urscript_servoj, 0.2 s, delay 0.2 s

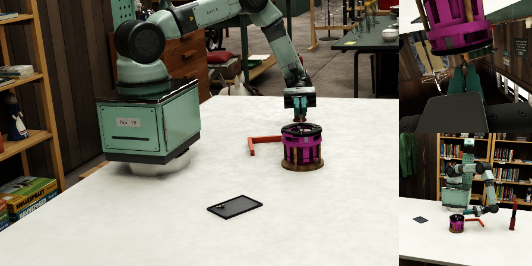R joints -52 71 -5 86 -54 91 -21, 406 144 145, 28 -95 -15, 96 28 1, 8. Camera 847 -1475 603, -41 86 -29, 91 40 -8
servoj([-0.8995, 1.2444, -0.0837, 1.5057, -0.9396, 1.5862, -0.3603])
rq_move(233)

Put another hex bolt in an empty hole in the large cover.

servoj([-0.8990, 1.2563, -0.0834, 1.4994, -0.9394, 1.5824, -0.3560])
rq_move(255)
